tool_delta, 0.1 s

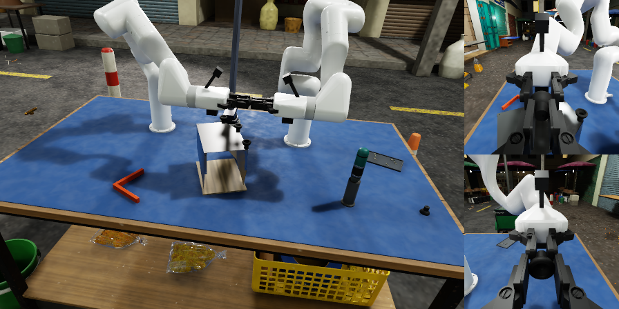R 46 390 959, 99 0 -15, -15 0 -99, 29. L 103 392 951, -99 0 15, 15 0 99, 14. Camera 705, 2 53 85, 100 -4 0

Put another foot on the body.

R500500500500500500472 L500500500500500500521
